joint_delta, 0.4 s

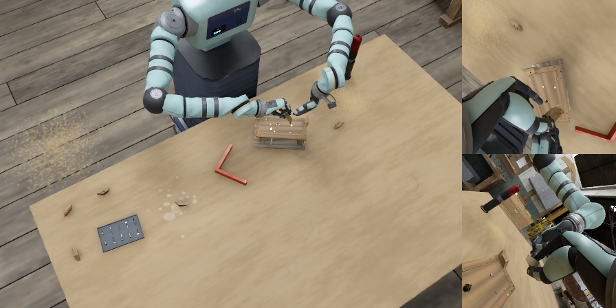R joints 77 57 -71 105 103 -15 -26, 537 -3 173, 30 47 -83, 16 83 53, 3, tips 13 28 104, 13 50 105, 6 38 53. L joints 97 41 -77 70 -92 100 -72, 560 28 184, -16 -83 -53, 22 -55 80, 18, tips 12 -18 105, 13 -61 105, 6 -37 62. Torso joints 192. Base. Camera 1254 -688 1492, -44 27 -86, 53 85 0

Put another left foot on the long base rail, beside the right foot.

R500500499500496503502497t501508497i501492497m500500500 L500498500500500499502499t500500500i500501500m500500500 B500500500
